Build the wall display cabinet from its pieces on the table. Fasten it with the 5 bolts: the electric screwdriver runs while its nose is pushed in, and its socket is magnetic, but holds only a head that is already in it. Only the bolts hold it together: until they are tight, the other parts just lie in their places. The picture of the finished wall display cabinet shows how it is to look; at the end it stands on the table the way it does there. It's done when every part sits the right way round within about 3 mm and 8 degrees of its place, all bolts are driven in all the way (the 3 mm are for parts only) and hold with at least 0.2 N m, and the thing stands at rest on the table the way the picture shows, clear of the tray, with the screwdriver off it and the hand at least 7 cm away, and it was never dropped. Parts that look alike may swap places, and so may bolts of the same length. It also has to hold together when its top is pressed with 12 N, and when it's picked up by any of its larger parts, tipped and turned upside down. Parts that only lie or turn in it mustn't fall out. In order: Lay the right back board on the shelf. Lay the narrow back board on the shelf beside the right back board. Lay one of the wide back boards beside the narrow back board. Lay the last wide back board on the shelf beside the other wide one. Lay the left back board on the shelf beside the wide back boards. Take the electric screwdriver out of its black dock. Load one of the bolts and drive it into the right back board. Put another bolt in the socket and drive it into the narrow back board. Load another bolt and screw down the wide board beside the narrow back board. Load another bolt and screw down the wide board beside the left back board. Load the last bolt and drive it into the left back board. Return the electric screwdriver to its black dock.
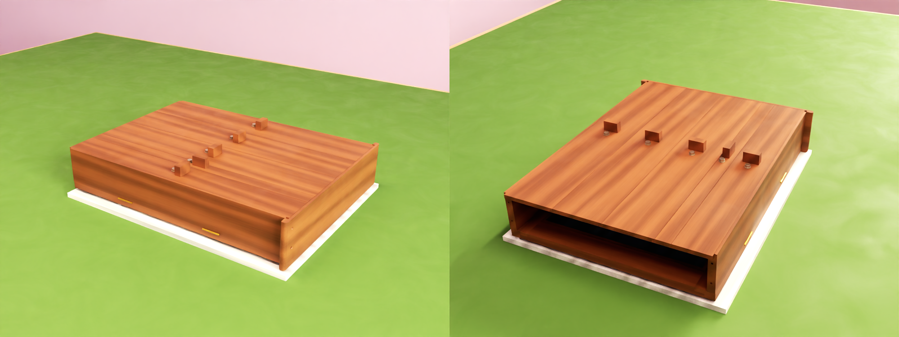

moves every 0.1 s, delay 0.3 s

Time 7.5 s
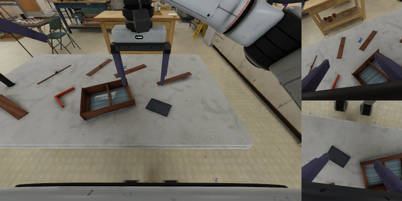C550 R493563324500600499400500499128e560520302 L394529349512557581596513476128e369504222 E500550

L521499511517508504500
L523495508518509505500
L525491506519511506500e495526508
L527486503520512507500
L527483499522513509500
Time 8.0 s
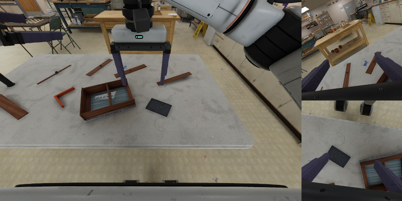C550 R493563324500600499400500499128e560520302 L403527357523525594591530470128e364519224 E500550

L530480495523514511500
L532481490524515513500
L535484485524516516500e500519512
L538489480523518518500e501519514
Re500500500 L543497475523520521500e502516516
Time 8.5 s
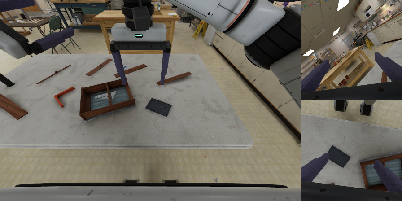C550 R493563324500600499400500499128e560520302 L418519358543493590576556468128e362531228 E500550

L547506469523521523500
L555512459526526528500e503510520
L550520456523526529500
L541529455519525528500e503501519
L532535457517524528500
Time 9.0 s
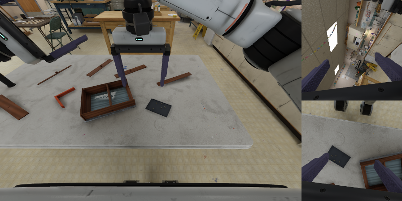C550 R493564324500600499400500499128e560521302 L440516347575481563541589479128e362542236 E500550

L522537461515523529500e504496518
L512541465513521529500
L502543471512519529500e504490515
Re499502499 L492543477510517529500
L483539483509515530500e504488515
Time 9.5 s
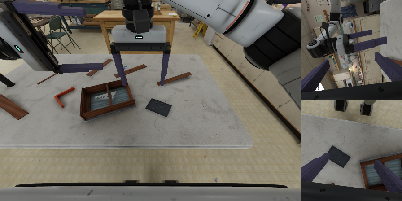C550 R493564324500600499400500499128e560520302 L461532324597514519484598508128e364542246 E500550

Re499502500 L476536489507513530500
L470529493507511528500e504482511
Re499503500 L466527496505509527500
L463519499505507526500e504482508
Re499503499 L462515502504505525500
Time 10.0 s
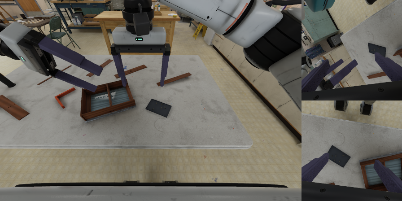C550 R493564324500600499400500499128e561521302 L456554312578562498442573536128e367538254 E500550

L463508503503504524500e504482506
L464506502502502522500
L466499503503501519500e503484502
L469498502502501517500
L472495503501500515500
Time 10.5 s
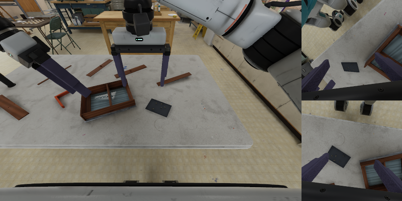C550 R493564324500600499400500499128e560521302 L437564312540592497421536549128e369530258 E500550

L476495502501499513500e503491502
L480495501501499511500
L485495501501500509500
L489496501501500506500
L494498500500500503500
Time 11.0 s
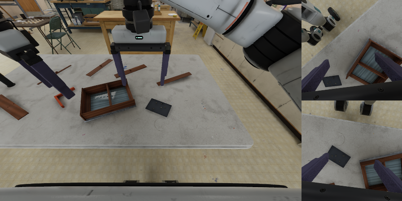C550 R493564324500600499400500499128e560520302 L420562313510599500414509550128e370524259 E500550

hold
L499500500
hold
L500500500
hold
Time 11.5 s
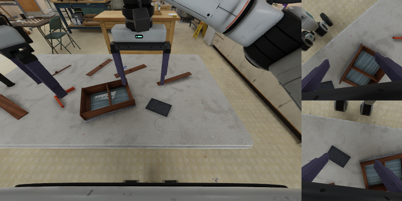C550 R493563324500600499400500499128e560520302 L415560313501600501414500550128e371522259 E500550

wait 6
R499500502501500501500
R496501505503500502500
R494502508504499503500e503497499
R493502510506499504500
R491501513508499505500e506497499
R488501516509498506500
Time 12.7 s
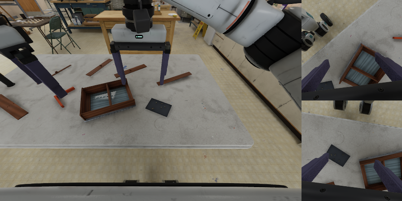C550 R492563325498600501400498499128e561520302 L415560313501600501414500550128e371522259 E500550

R486500518510497507500e508496499
R484499520512496508500
R483497521514495509500e511496498
R480496521515494510500e513495498
R479492521516492511500e514495498
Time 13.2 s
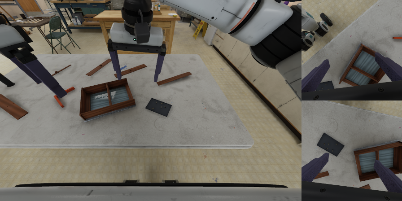C550 R486564332488598515401489495128e563519302 L415560313501600501414500550128e371522259 E500550

R477489519516490512500e514496497
R476487515517489512500e515496496
R475484510518487512500e515496496
R474481505519485512500e516496496
R473478499519483512500e516496496
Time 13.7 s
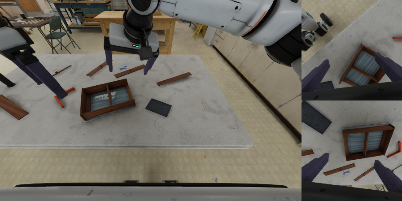C550 R475561344467586538406474476128e569517301 L415561313501600501414500550128e371522259 E500550

R473474494520480512500e517495495
R475469490524478511500e517495494
R476462486528476510500e516496494
R478457480532474509500e515496494
R482456473536472507500e514495494
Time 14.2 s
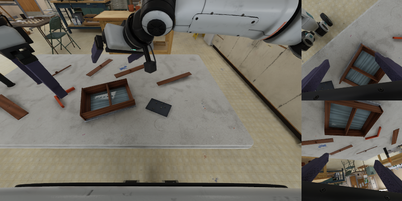C550 R461550345436559550426470440128e578514298 L415561313501600501414500550128e371522259 E500550

R486461463539471504500e514496494
R491471452541470502500
R497482444541468500500
R504492439540467498500e511494493
R510501439540467497500
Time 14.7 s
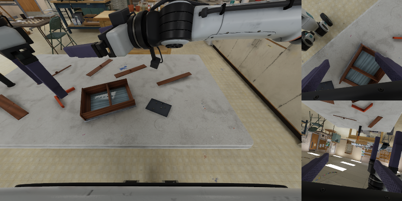C550 R450529332408520534469514406128e585511295 L415561313501600501414500550128e371522259 E500550

R515509443540467496500e507500497
R520515451539468496500
R526521461538469494500e503503499
R531526473538471493500e502504500
R535533486536473491500e501504501
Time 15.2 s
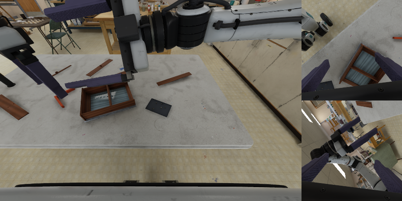C550 R453526300402516485522579442128e591510292 L415561313501600501414500550128e370522259 E500550

R539537498534475489500e500503501
R542538509531477486500e500502501
R545536519529480485500e499502501
R546532526526483484500e500502501
R547527530523485483500e500502501
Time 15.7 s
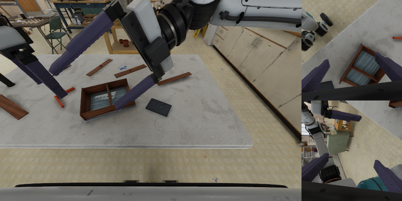C550 R471541287424551460545586523128e593511291 L415561313501600501414500550128e371522259 E500550

R547522533521487482500e499501501
R546517534519490482500e499501500
R545511533516492483500e500500500
R542506530513494484500e500500501
R538502527511495485500e499500501
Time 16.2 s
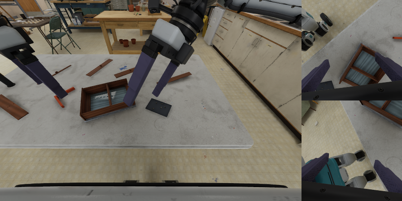C550 R497559301456586473550548572128e594512292 L415561313501600501414500550128e371522259 E500550

R534500524509497487500e499501501
R530498520508498488500
R525498516506499490500e499500500
R519497512504499492500
R514498509503499494500e499502501
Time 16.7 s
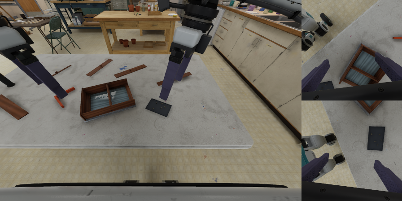C550 R520562317485599493550514586128e595513291 L415561313501600501414500550128e371522259 E500550

R509498505
R504500502501500498500
hold
hold
hold
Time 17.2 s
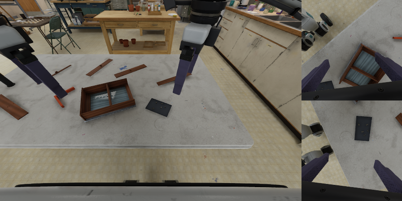C550 R529561323498600500549501587128e595513291 L415560313501600501414500550128e371522259 E500550

hold
hold
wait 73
R498500500 L498500498500499501500 B503500508
R492500502500498500500 L493500494500497501500 B510500523
R482500505500495500500 L484501487500495500500 B517501540
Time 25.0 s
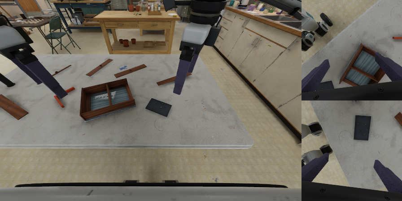C550 R530561323499600501549500587128e594513292 L415560313501600501414500550128e371522259 E500550

R476501507500494500500 L479501483500494499500 B523501553
R476500505500494500500 L480501482500494499500 B525501560
R483499503500495500500 L486500485500496500500 B525501561
R493500501500498500500 B522501554
R503500499500501500500 L503500502500501500500 B517501541
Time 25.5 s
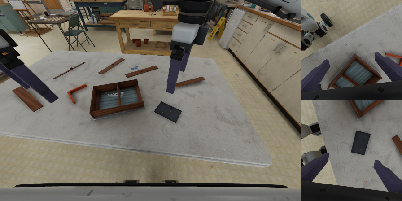C550 R522561325499600500543500590128e591512290 L409561307501600501410500543128e369524255 E500550

R514500497500504501500 L512500512499503500500 B510501523
R523499495501506501500 L519499518499506501500 B507500507
R525500494501506500500 L521499519500507501500 B515500500
R520500496500505500500 L518500515500505500500e508491516 B528500499
R510501500499503500500 L509502511 B537500500
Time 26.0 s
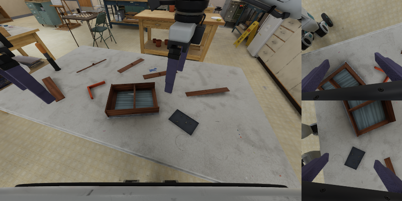C550 R523561325499600500544500590128e587512294 L409561308501600501410501544128e367525251 E500550

R503502501 L503501506500501500500 B536500500
L501500501 B523500500
hold
hold
hold
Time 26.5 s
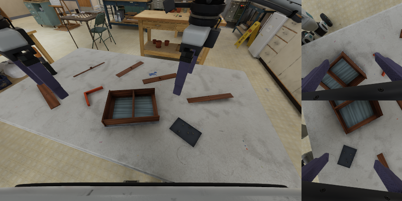C550 R530562323499600500549500587128e595513289 L415562313500600500413500550128e371522257 E500550

hold
hold
hold
hold
hold
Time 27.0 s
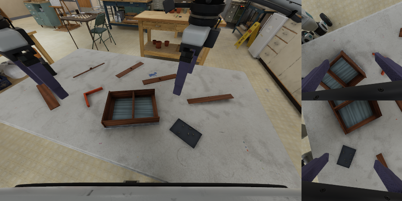C550 R530562323499600500549500587128e595513292 L415562313500600501413500550128e371522259 E500550

L500500500
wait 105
R502502501500499500492
R505504503
R510510507500497500485
R516516511500495499500
R524523516500493499482
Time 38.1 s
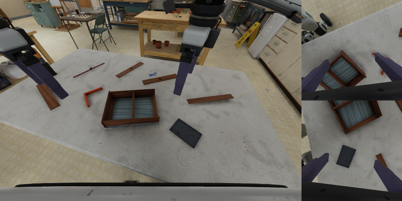C550 R530562323499600501548500588128e595514292 L415561313500600501413500550128e371522259 E500550

R530527520500491499500
R533530522500490499492
R533532522500490499500
R533532522500490498493
R534532523501489498500
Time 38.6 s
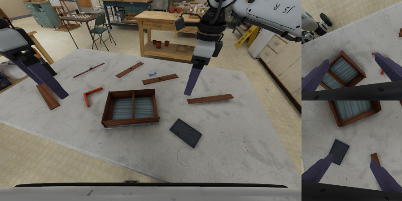C550 R542573331500600500537500593098e600520290 L415561313500600501413500550128e370522259 E500550

R535534524501489498491
R535536525500489499500
R535535525500489499493
R535532524500489498500
R534530523500489498495
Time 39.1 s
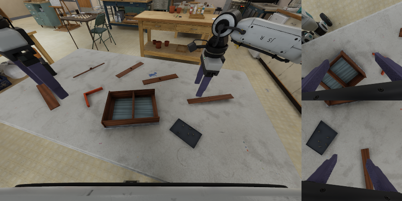C550 R561592344503600500517499599081e606529288 L415561313500600501413500550128e370522259 E500550

R532529522501489498500
R529527520501491499500
R524523516500492499500
R518517512500494499500
R511512508501496499500
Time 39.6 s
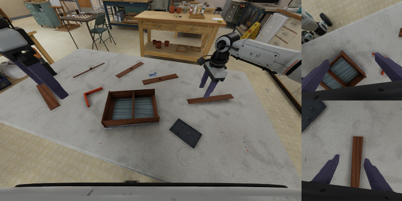C550 R579609357505600500497500600069e606537289 L415561313500600501413500550128e371522259 E500550

R506506505
R502502502
hold
R500500500
hold
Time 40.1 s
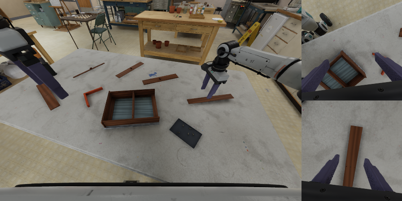C550 R587616362506600501489500599069e603541290 L415561313500600501413500550128e370522259 E500550

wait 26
R500501500500500500493
R500506501
R501512501500500500487
R501521501
R502528502
R502529501
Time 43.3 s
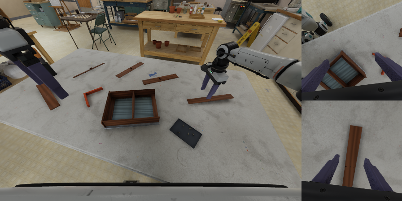C550 R587618362506600501489500599069e603541290 L415561313500600501413500550128e371522259 E500550

R502524501
R502518501
R502514500
R501509500
R501506500
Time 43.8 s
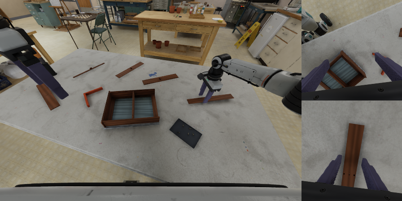C550 R588631363506600500489500599056e601548291 L415561313500600501413500550128e371522259 E500550

hold
R500501500
R500500500500500500460
R500500500500500500460
R500500500500500500460
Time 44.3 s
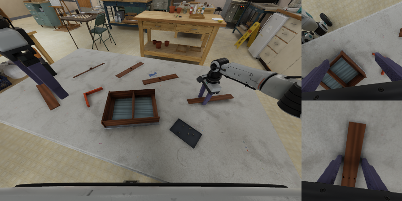C550 R588635363506600501489500599056e600550292 L415561313500600501413500550128e371522259 E500550

hold
R500500500500500500460
R500500500500500500490
R500500500500500500490
R500500500500500500490
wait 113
R500499500 L500500500500500500492
R500497500 L502500501500502499500
R500493500 L505500501500504498485
R498488501500500501500 L509500501500507496500
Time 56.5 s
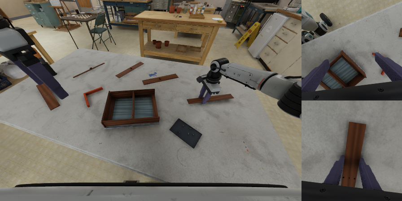C550 R588635363506600501489500599040e600550292 L415561313500600501413500550128e371522259 E500550

R494483502500501503500 L512500501501510494485
R489476505500502508500 L516501503501514492500
R484470509500503512500 L520502504502518490492
R478467512499505516500 L524501504503521489500
R472465514499506519500 L526500504504522488493
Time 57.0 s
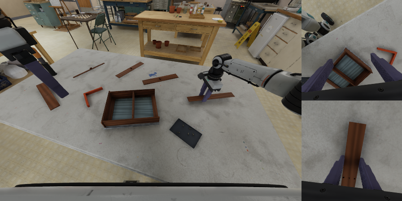C550 R586629363503600501490499599040e601548291 L420561314508600501421505561106e371523260 E500550

R468462516499506523500 L526500505505522487500
R467462515498506523500 L524500504506520488492
R473470511498505518500 L519501503505515491500
R481479507499504513500 L514500502504511493500
R485484506499503510500 L512500503504510494500
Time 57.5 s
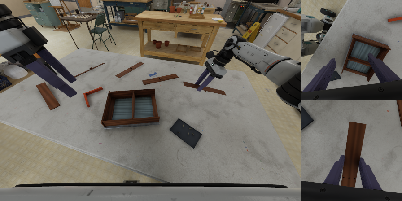C550 R572610370467595500500500600040e596544295 L432562316529596501453514587083e371526261 E500550

R486484506498503510500e466491512 L512499502504510494500
R478479503498503513500 L515500503505512492492
R467470499496504519500 L521500504508517489500
R464467496495505522500e521507493 L525499504510519488493
R465469492495505522500 L523498504510517489500e500503500
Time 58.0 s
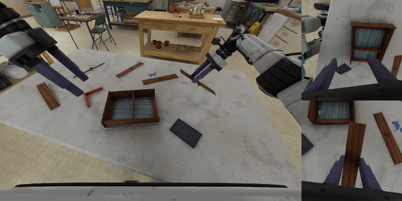C550 R562598374445584501507504600040e582540300 L440562317542591501475510596075e371528262 E500550

R466471487495504522500e537520483 L522498503510515490492
R462466487495504524500 L524497503513516489500e499504500
R460465486494504525500 L526500503514518487492
R461468483493503525500 L527500505515518487500
R464471480493502525500e518527483 L527497505516517487493
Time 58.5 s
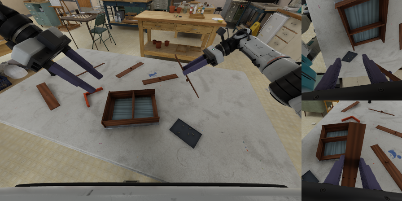C550 R542582370417556500511516598040e592545297 L452562319559581501508493599060e371531262 E500550

R465475473493502525500 L526497504517516487500
R466477467492501526500 L525498505517515488493e502509503
R470480463493500526500 L525498505518514488500
R473484463493500524500 L525498504518513487500
R473487463493499524500 L522498504518512488500
